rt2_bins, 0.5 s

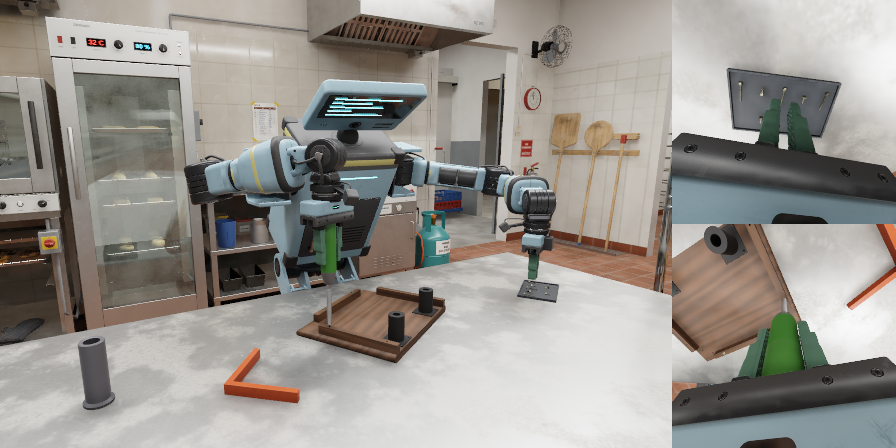R 562 -288 190, 1 0 -100, 32 -95 0, 34. L 559 363 49, 0 0 -100, -44 90 0, 11. Base. Camera 1323 -665 421, -87 45 -19, 46 89 -1

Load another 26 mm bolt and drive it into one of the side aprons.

0 129 128 127 128 128 128 200 128 128 128 128 128 128 230 128 128 128
